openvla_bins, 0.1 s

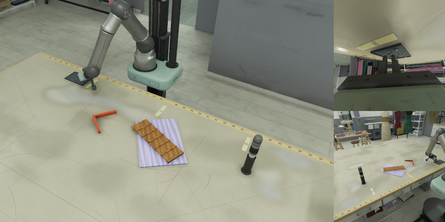R -516 -207 1749, -48 7 88, -81 35 -47, 12. Base. Camera 1030, 5 -76 -65

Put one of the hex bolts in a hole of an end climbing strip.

128 130 130 128 128 128 27 128 128 128
